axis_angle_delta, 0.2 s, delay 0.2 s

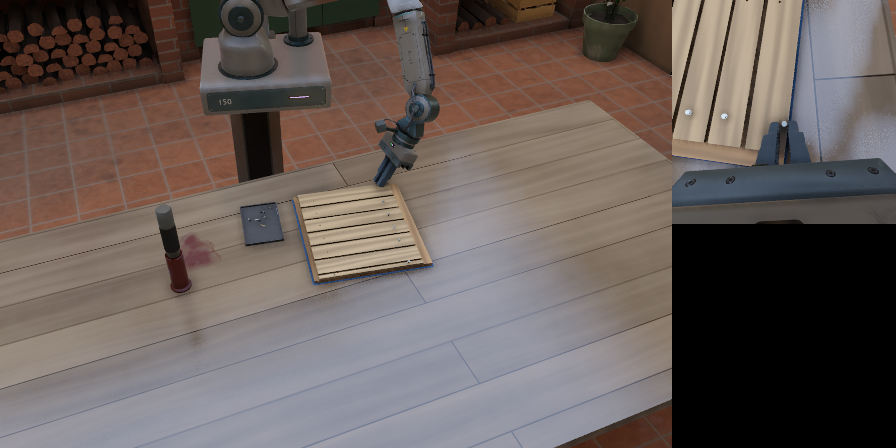R 358 329 31, 15 -47 -87, -96 -28 -1, 10. Base. Camera 1711 56 1097, -74 8 -66, 12 99 0

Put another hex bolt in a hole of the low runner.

position: 0.0 -0.4 0.5; rotation: 0.75 0.45 -0.47 1.1; gripper: 1.0
base: 0.0 0.0 0.0
